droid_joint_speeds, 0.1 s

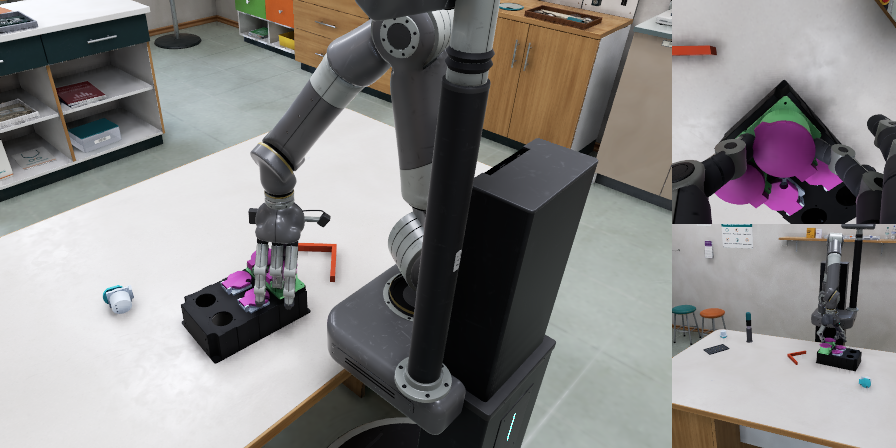R joints -60 3 -47 141 -6 42 -131, 376 75 122, 1 1 -100, -62 78 0, 52, tips 0 -39 176, 30 94 176, 0 37 178, -30 94 177. Torso joints 679. Base. Camera -377 686 915, 57 -59 -57, -71 -70 1

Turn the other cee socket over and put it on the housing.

[0.03, 0.06, 0.02, 0.01, 0.10, -0.06, -0.07, 0.75, 0.000, 0.000, 0.000, 0.000, 0.000, 0.000, 0.000, 0.000, 0.000, 0.000, 0.000, 0.000, 0.000, 0.000, 0.000, 0.00]
